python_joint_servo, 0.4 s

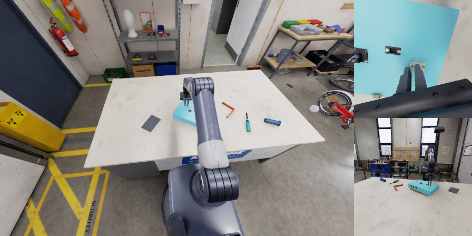R joints 1 76 41 0 63 6, 691 -5 91, -1 0 -100, 12 99 0, 10. Torso joints 586. Base. Head -6 54. Camera 15 146 843, 58 -6 -81, -10 -99 0
arm.servo_j([0.010, 1.330, 0.721, 0.003, 1.093, 0.112])
arm.gripper.move(0.010)
torso.move(0.586)
base.move(0.000, 0.000, 0.000)
head.move(-0.103, 0.941)

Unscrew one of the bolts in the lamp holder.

arm.servo_j([0.011, 1.335, 0.728, 0.002, 1.080, 0.111])
